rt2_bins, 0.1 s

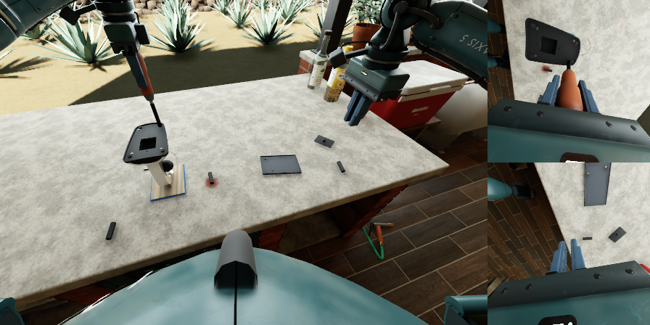R 481 -275 288, 0 0 -100, 98 18 0, 10. L 597 243 342, -1 2 -100, 97 24 0, 34. Base. Camera 108 -3 539, 68 -2 -73, -3 -100 0

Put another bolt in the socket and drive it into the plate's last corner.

0 128 128 128 128 128 128 232 128 128 128 128 128 128 255 128 128 128
